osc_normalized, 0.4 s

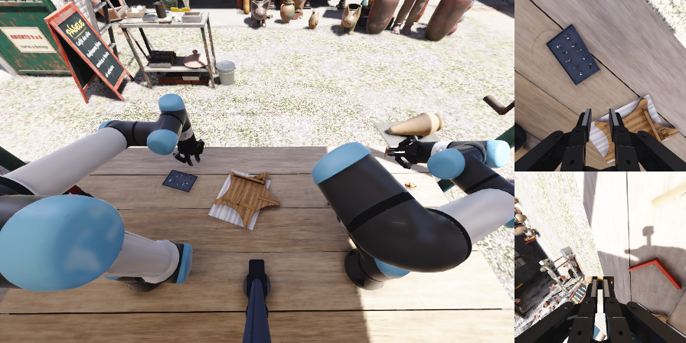R 439 -552 253, 64 32 -69, -77 22 -60, 7. L 460 270 190, 0 1 -100, 65 -76 -1, 26. Camera -87 -1 855, 59 0 -81, -1 -100 0

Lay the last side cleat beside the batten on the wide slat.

[0.041, 0.587, -0.028, -0.255, -0.038, 0.152, 0.99, 0.000, -0.001, 0.000, 0.000, 0.000, 0.000, 0.39]
